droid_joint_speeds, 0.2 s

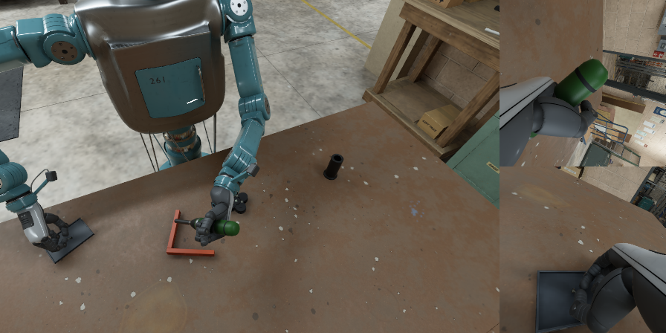R joints 3 92 -39 111 21 -13 93, 410 -426 8, 6 31 -95, 98 -21 0, 0, tips 18 38 106, 19 57 108, 6 43 74. L joints 48 0 -37 75 52 -26 121, 652 -104 227, 33 -85 42, -63 13 76, 0, tips 35 -64 102, 20 -38 67, 6 -38 65. Torso joints 255. Base. Camera 893 -102 744, -54 28 -79, 43 90 3

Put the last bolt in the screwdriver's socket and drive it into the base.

[-0.01, -0.10, 0.02, -0.06, 0.04, -0.02, -0.11, 1.00, 0.000, 0.000, 0.000, 0.000, 0.000, 0.000, 0.000, 0.000, 0.000, 0.00, 0.00, 0.00, 0.00, 0.00, 0.00, 0.00, 1.00, 0.000, 0.000, 0.000, 0.000, 0.000, 0.000, 0.000, 0.000, 0.000, 0.000, 0.000, 0.000, 0.00]
